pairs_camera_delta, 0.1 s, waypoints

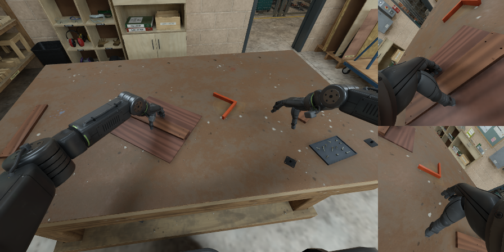R 368 -31 665, 0 65 76, -46 -67 58, 81, tips 13 -10 103, 18 89 104, 3 90 105, -11 90 102, -24 88 86. L -143 -22 767, 0 66 75, -48 66 -58, 72, tips 13 3 105, 17 -82 106, 3 -82 106, -10 -82 102, -23 -82 89. Base. Camera 587, 0 -65 -76

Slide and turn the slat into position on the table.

R: position x=-1 y=+0 z=+0 rotation rx=+0.0 ry=+0.5 rz=+0.3 thumb thumb_x=+0 thumb_y=+0 thumb_z=+0 | L: position x=+0 y=+0 z=+0 rotation rx=-0.1 ry=+0.7 rz=-0.5 grip=-3 thumb thumb_x=+0 thumb_y=-3 thumb_z=+0 index index_x=+0 index_y=+2 index_z=+0 middle middle_x=+0 middle_y=+3 middle_z=+0 ring ring_x=+0 ring_y=+3 ring_z=+0 little little_x=+0 little_y=+3 little_z=+1
